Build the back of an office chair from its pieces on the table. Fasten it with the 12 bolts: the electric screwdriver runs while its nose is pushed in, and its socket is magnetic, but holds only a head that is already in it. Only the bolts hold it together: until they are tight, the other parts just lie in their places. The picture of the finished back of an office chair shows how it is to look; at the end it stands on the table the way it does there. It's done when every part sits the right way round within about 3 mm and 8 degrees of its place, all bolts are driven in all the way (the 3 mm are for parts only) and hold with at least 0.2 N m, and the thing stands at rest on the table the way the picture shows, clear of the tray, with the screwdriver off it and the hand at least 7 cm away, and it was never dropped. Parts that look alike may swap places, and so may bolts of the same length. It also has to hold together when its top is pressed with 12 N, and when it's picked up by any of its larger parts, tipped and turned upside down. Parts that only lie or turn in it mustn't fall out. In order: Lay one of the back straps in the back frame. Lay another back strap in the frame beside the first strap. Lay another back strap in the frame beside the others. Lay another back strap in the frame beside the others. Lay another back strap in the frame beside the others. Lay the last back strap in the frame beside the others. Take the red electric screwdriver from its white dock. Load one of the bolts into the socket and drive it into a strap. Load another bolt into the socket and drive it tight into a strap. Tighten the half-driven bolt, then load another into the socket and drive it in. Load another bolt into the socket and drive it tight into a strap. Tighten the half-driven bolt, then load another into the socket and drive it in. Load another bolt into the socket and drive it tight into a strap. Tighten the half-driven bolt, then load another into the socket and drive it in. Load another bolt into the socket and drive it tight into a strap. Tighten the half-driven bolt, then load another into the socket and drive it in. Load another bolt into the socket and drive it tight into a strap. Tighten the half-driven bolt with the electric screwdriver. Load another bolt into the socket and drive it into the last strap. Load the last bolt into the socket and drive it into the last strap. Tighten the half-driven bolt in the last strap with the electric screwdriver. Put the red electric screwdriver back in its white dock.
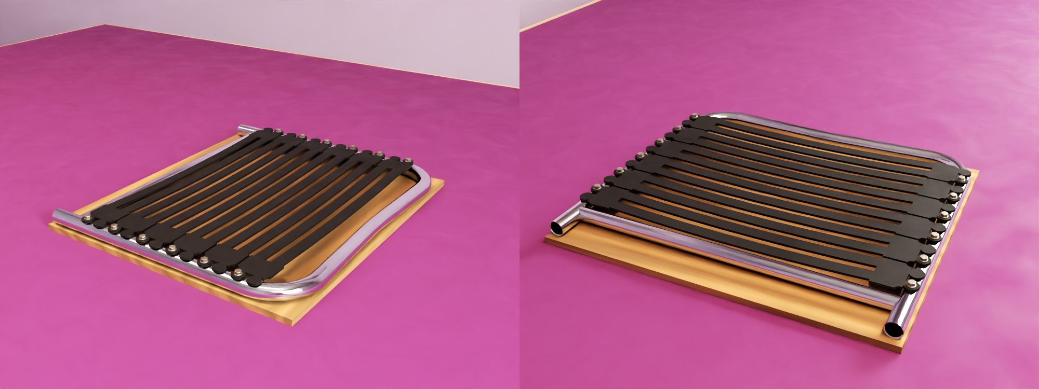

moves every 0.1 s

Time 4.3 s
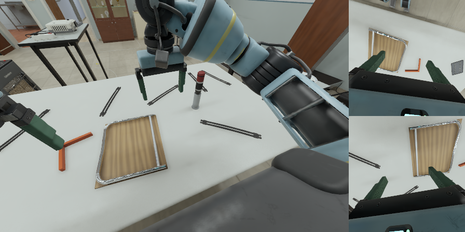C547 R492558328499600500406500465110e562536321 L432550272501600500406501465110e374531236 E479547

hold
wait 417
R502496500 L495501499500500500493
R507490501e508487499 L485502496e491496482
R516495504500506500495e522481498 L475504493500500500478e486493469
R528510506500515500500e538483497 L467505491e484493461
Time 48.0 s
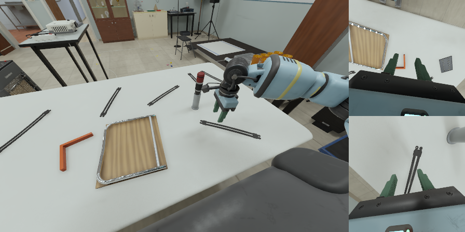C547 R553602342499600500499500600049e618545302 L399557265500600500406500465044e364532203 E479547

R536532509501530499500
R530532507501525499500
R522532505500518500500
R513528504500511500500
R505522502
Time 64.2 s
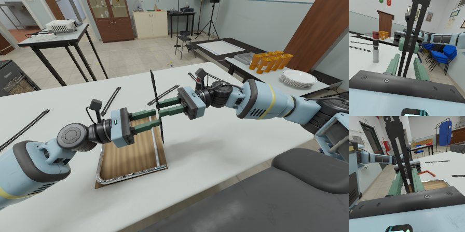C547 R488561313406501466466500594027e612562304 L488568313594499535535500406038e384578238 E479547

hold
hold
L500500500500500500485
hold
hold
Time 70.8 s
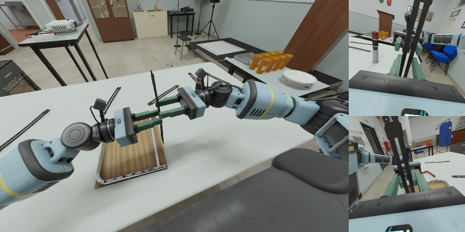C547 R488561314406500466466500594046e611562304 L490568313594499535535500406027e385578239 E479547

hold
R501500500 L499500501500501500500
R509500503 L496504505498505505500
R520500507 L491509509497511510500
R532499509501499497500 L488513512496517516500
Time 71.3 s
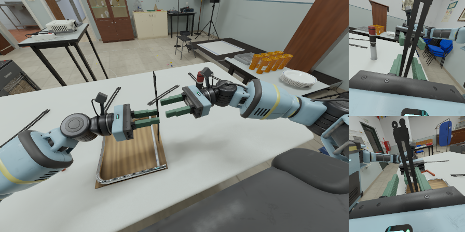C547 R494562315406501466466501594046e614562302 L487571316597509524524500403027e386575242 E479547

R540498509503498493500 L486516513496522521500
R543496506507496485500 L485517512498524524500
R541498503510494476500 L485517509500525525500
R537499502513493471500 L485518507502525525500
R535499501514492469500e502471501 L485520506504525525500e535466534
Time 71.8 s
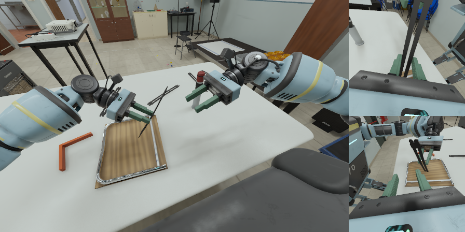C547 R515560318417541461457500590046e624549296 L479580322585550482479500402027e397559260 E479547

R534499502515493470500 L487522505507525524500
R534499503516493470500 L488522504509526524500
R534499503517492471500 L490524503511526523500
R533498503518492472500 L491524502513525521500
R534497503519492472500 L492525502516526520500
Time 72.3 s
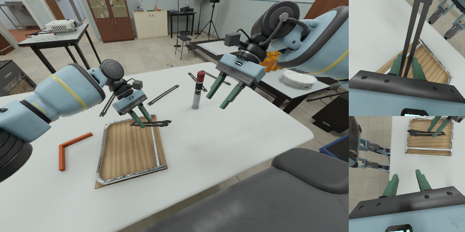C547 R534559319457586473445499584046e622538298 L473592323543583465436500423027e416547272 E479547

R535495504519492472500 L493524502518526519500e513487505
R537494505518493474500 L494524502519525516500
R537493505517493477500 L495525504519524514500
R530494503513494483500 L496528505520524512500
R522494502509496489500e503493496 L497527505520523510500
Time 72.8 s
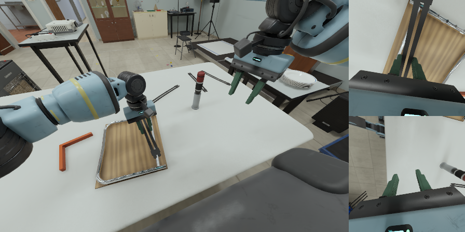C547 R552556321496600497436499577046e621532298 L470607325505599488408500460027e419544273 E479547

R511497501504498494500 L498525503516517506500
L499522502510511503500
R500501500 L500519500504505501500
L500514500
R500500500 L501508500
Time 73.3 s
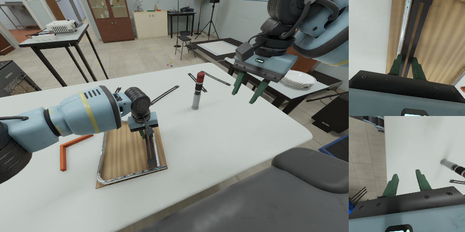C547 R554557322500600499436500576046e621532298 L469618326500600500403500474027e416548272 E479547

L501503500
L500500500501500500500
hold
hold
hold
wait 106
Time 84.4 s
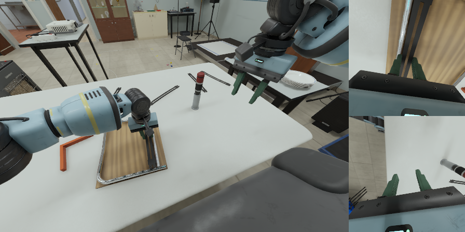C547 R554557322500600499435500576046e621532298 L470618326500600501403500474027e416548272 E479547

L500501502
L501503504500501500500
L501505503
L501506502
hold
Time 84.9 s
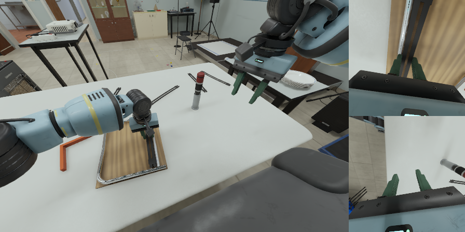C547 R554557322500600499435500576046e621532298 L470620328500600501403500475027e417550273 E479547

L500501501500500500515
L500500500500500500505
L500500500500500500504
L499493500
L499483500
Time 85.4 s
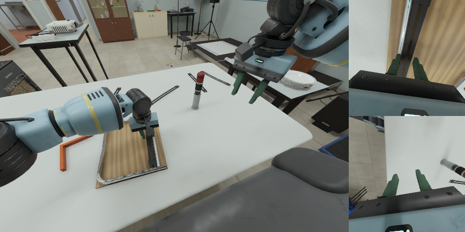C547 R554557322500600499435500576046e621532298 L470618328500600501403500475034e417550273 E479547

L500479500
L500481500
L500488500
L500495501500500500506
hold
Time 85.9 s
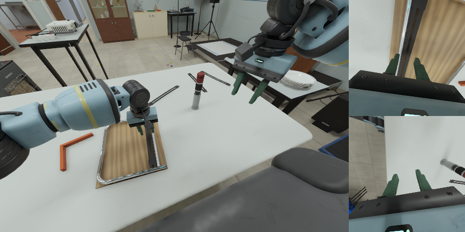C547 R554557322500600499435500576046e621532298 L470611328500600501403500475040e416546273 E479547

L500500500499500500497
hold
L501500500500500500500
hold
hold
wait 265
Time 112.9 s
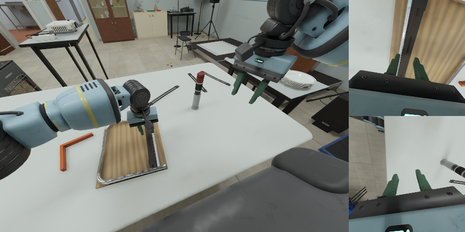C547 R554557322500600499435500576046e621532298 L470611328500600500403500475037e417546273 E479547

L500500500500500500504
L499501505
L499503513500500500506
L500504516
L501504515500499500500
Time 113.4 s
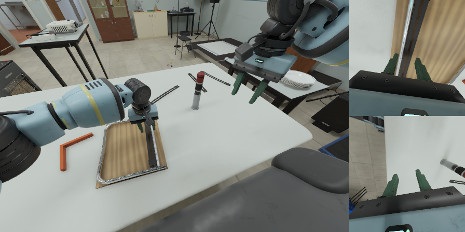C547 R554557322500600499435500576046e621532298 L470613333500600500403500475045e420547274 E479547

L501502510
hold
hold
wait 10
B501500500
B510500500
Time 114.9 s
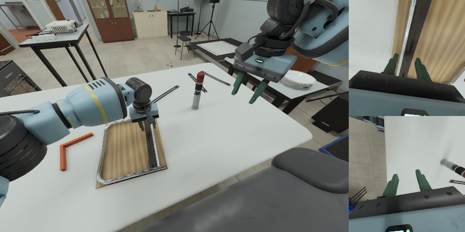C547 R554557322500600499435500576046e621532298 L470613335500600501403500474045e423548275 E479547

B525500500
R499501503500500500500 B540500500
R498502505 B549500500
B549500500
B542500500
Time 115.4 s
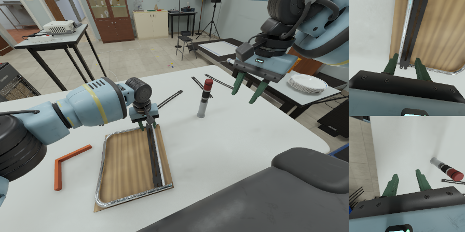C548 R554557321500600499435500576046e622531297 L470613335500600500403500474045e423547274 E479547

B528500500
B511500500
hold
hold
hold
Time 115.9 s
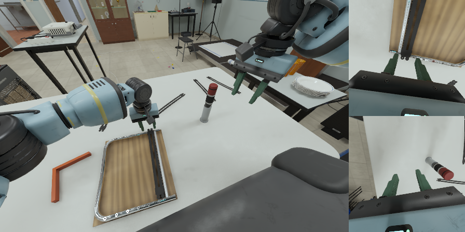C547 R554557322499600500435500576046e621532299 L470613335500600501403500474045e422548275 E479547

hold
hold
hold
hold
hold
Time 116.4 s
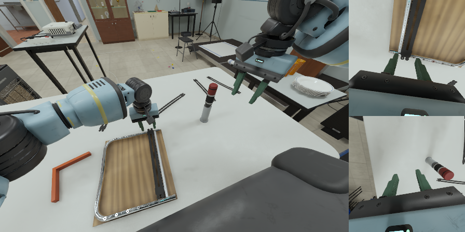C547 R554557322499600500435500576046e621532298 L470613335500600501403500474045e423548275 E479547

hold
hold
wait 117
L500501500500500500503
L501506500
L502511499500500500496
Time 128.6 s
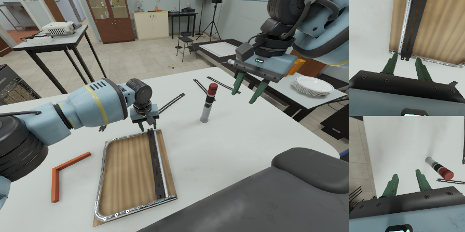C547 R554557322499600500435500576046e621532298 L470615335500600500403500474048e423548275 E479547

L502512499500501500500
L501510500
L501505500
hold
hold
L500500500
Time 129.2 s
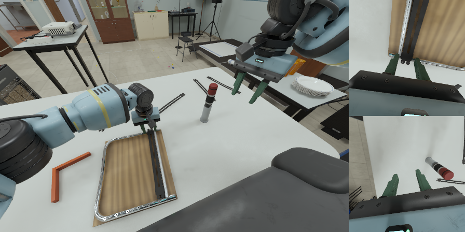C547 R554557322499600500435500576046e621532298 L471618334500600500403500475041e423551275 E479547

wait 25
L500502500
L501503500
L501504500
L500504500
L500503500
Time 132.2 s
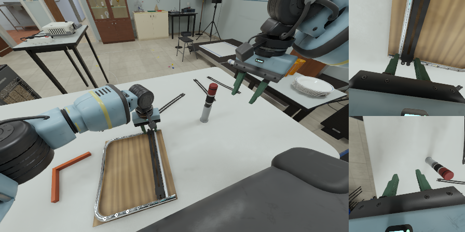C547 R554557322499600500435500576046e621532298 L471620334500600500403500475041e424552275 E479547

L500503500
L500503500
L500503500
L500503500
L500500500500500500483
hold
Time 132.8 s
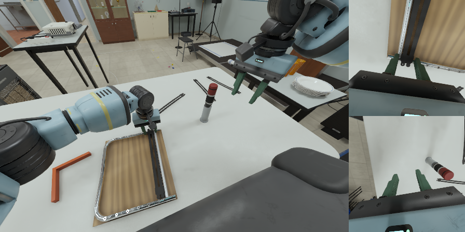C547 R554557322499600500435500576046e621532298 L471621334500600501403500475041e424552275 E479547

hold
hold
hold
hold
L500500500500500500490
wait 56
L500498500
L500497500
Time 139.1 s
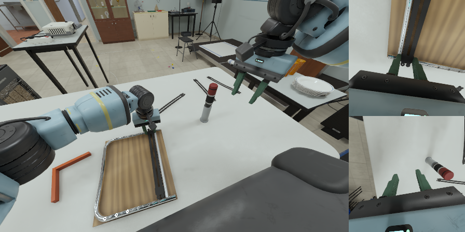C547 R554557322499600500435500576046e621532298 L471620334500600501403500475031e424552275 E479547

L500496500
L500496500
L500496500
L500497500
hold
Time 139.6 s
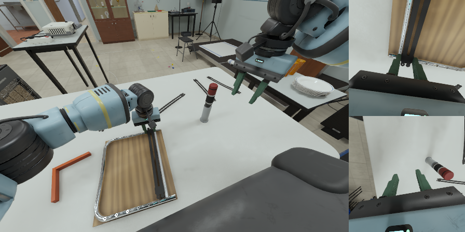C547 R554557322499600500435500576046e621532298 L471618334500600501403500475031e424551275 E479547

hold
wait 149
L501500497
L502501492
L501501491
L500501495499500500500
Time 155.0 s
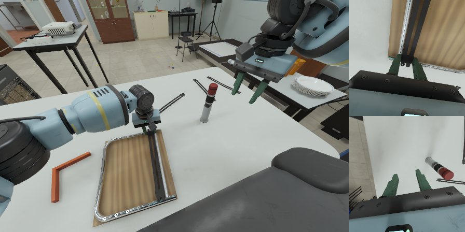C547 R554557322499600500435500576046e621532298 L471619332500600501403500475031e422551274 E479547

hold
hold
hold
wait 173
L500502500
L500504501
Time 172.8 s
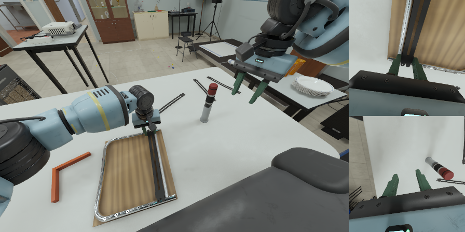C547 R554557322499600500435500576046e621532298 L472619332500600500403500475031e422551274 E479547

L500505501
L500504500
hold
L500500500500500500514
L500500500500500500506
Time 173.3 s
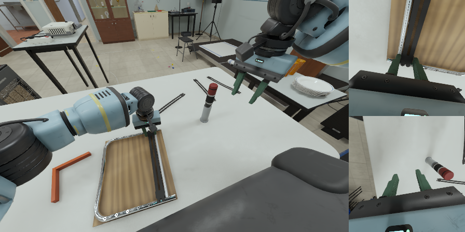C547 R554557322499600500435500576046e621532298 L472621332500600500403500475040e422552274 E479547

L500498500
L500490500
L500482500500500500505
L500480500
L500483500
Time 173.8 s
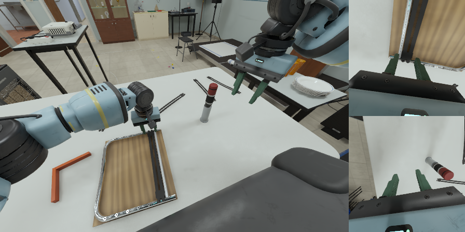C547 R554557322499600500435500576046e621532298 L472614332500600500403500475042e421549274 E479547

L500490500
hold
hold
hold
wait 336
R500499500 L499499499
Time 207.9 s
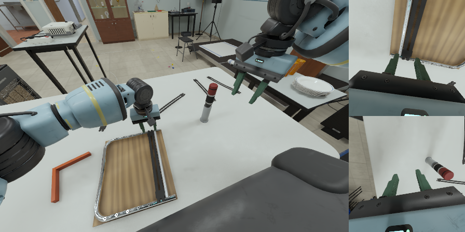C547 R554557322499600500435500576046e621532298 L472612332500600500403500475042e421548274 E479547

R497494503 L493494493
R491489507e491491507 L485488486e477489492
R481498515500499500500e484489511 L476482479
R472513522 L470477473
R467523527500498500500 L467475469e458484477
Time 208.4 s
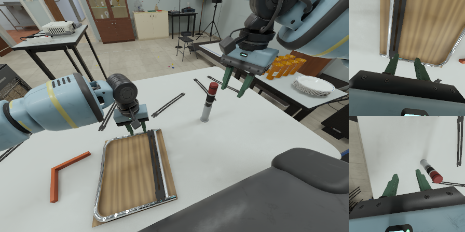C547 R545557329500600499435500576046e615528303 L461602321500600500403500475042e408543269 E479547

R465526529 L466473469
R466527529501498500500 L465474468
R466528529501497500500 L466475467
R466527528501497500500 L466473467e466485468
R465528527500497500500e466509516 L466473467499500500504
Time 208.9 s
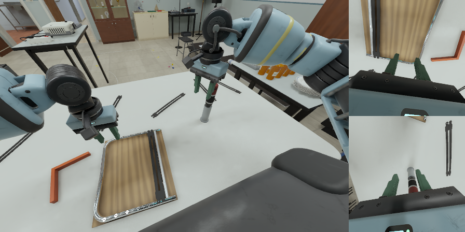C547 R527571344500600499431501572046e598530313 L442588304500600500403500475043e387533253 E479547

R465528527500497500500 L465473467499500500500
R465525529501497501500 L466471469500500500497
R467530528501497500500 L466475467
R466527529501497501500 L466473468
R466526528501497501500 L466474468
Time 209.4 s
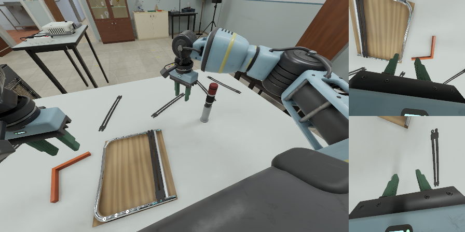C547 R508586360500600499427500568046e577537320 L424574287500600500403500475043e373529232 E479547

R466526527501497500500 L466474468
R468526526501498500500 L465474467
R471524524 L465474467499500500504e488496457
R478518519501499500500 L467475469
R485512513 L470477472
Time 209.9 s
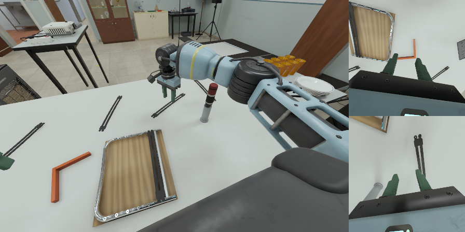C547 R494598372500600500425500566046e553543321 L406561270501600500403501475047e365528210 E479547

R492507507 L477482478499500500497
L485488486
L493494493
hold
hold
hold
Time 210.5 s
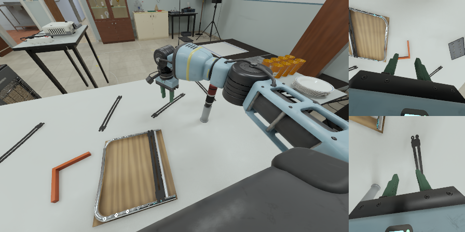C547 R492599373500600500425500566046e549544320 L400557264501600499403501475044e364529202 E479547

hold
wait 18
B501501500
B508507500
L499500500 B517515500
B524520500
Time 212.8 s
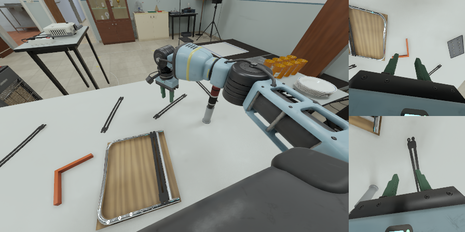C547 R492599373500600501425499566046e550544320 L400557264500600499403500475044e365529201 E479547

B524520500
B517514500
hold
hold
hold
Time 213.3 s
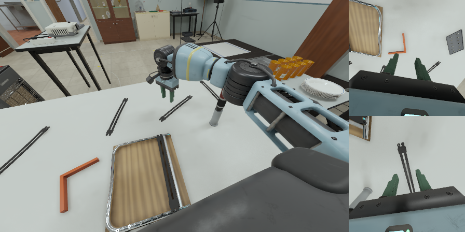C547 R492599373500600500425500566046e548544321 L400557265501600499403500475044e363529202 E479547

hold
hold
hold
hold
hold
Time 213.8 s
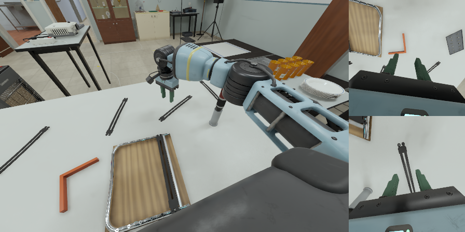C547 R492599373500600500425500566046e549544320 L400557264501600499403500475044e364529202 E479547

hold
hold
hold
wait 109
R501507500
R502519499
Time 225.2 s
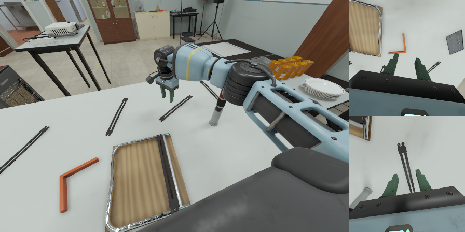C547 R492600373500600500425500566046e549544320 L400557264501600499403501475044e364529202 E479547

R502532498
R502540498
R502539499
R501530500
R500520500
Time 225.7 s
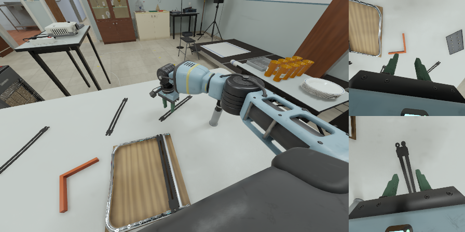C547 R493618372500600500425500566046e549553320 L400557264501600499403501475044e364529202 E479547

R500517499
R501511500
R500505500
hold
hold
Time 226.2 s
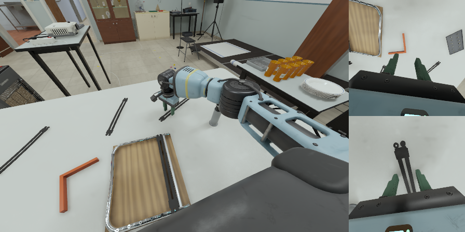C547 R493623372500600500425500566046e548556319 L400557264501600499403501475044e364529202 E479547

R500500500
hold
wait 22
R500500500500500501492
R500501500
R500503500
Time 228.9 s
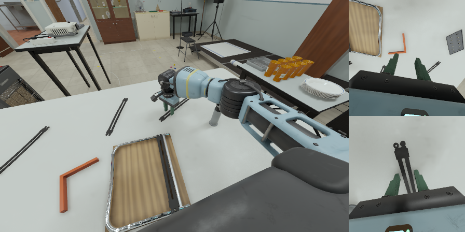C547 R493623372499600500425499566038e549556319 L400557264501600499403501475044e364529202 E479547

R500504500
R500504500
R500504501
R500504501
R500504500
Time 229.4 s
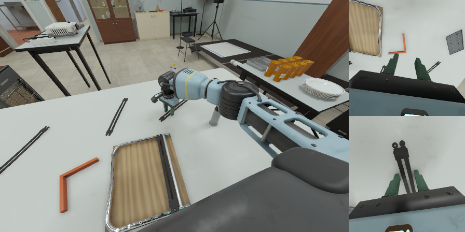C547 R493625372499600500425499566038e548557319 L400557264501600499403501475044e364529202 E479547

R500505500
R500500500
hold
hold
hold
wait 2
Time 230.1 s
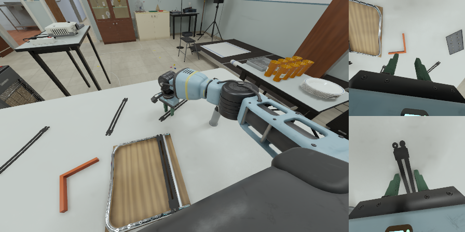C547 R493625372499600500425499566038e548557319 L400557264501600499403501475044e364529202 E479547

R500500500500500500485
hold
hold
hold
hold
R500500500500500500494
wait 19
R500493500 L507502502497497499500
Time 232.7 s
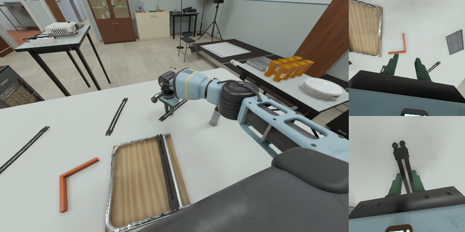C547 R493625372499600500425499566027e548557319 L400557264501600499403501475044e364529202 E479547

R500482500 L518505505493492498500
R500469500499501500500 L530508508487486495500
R500459500497501502500 L538510509482480492500
R499452499494502505500 L540510510480475489500
R498450497490504508500 L539509509480474487500e508501528
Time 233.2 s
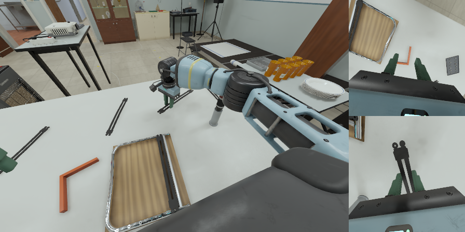C547 R493608372496600496426499567027e551549320 L416561268516596476415501447044e367527218 E479547

R497449496488505511500 L537508509481474484500
R496448495486506514500 L536506510483474483504
R496450489485507516500 L535506511485474481500
R497452480484507517500 L535505511486473479497
R498462470484507518500 L533504512489474478500
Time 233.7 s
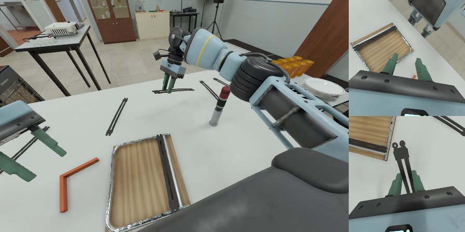C547 R491581367468591474435499576027e556541321 L436564274559573466450499413045e368534224 E479547

R498473462484507519500 L531503512492476479500e494517488
R499480456484508519500e554524497 L531502513494477479500
R500481452484508521500 L533502515495475477500
R500479451485508523500 L534503517498474475500e495533480
R501483449484508523500 L535506518500473474500e497546481
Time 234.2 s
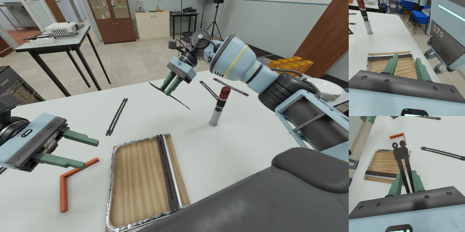C547 R490569344434563459447499585027e584554318 L453567282592538494494499400045e365546217 E479547

R501480449485508523500 L536504520503473475500
R502482450487507522500 L540504522505474476500
R502480451488507522500e541521475 L542504522505477480500
R502481452489507521500 L542505519504486489500e517541520
R503482453491506519500 L538503516503494496500
